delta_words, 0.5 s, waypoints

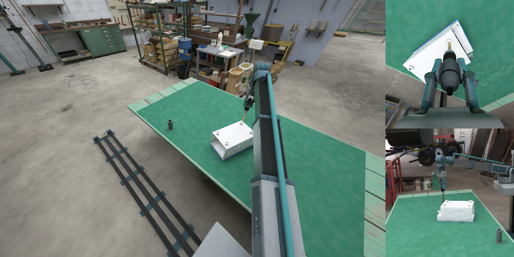R 370 506 710, 0 100 0, 100 0 -7, 29. Base. Head 44 46. Camera 811, 0 72 70, 100 0 0

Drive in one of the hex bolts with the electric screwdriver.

R left 2 down 6 near 6 close 29
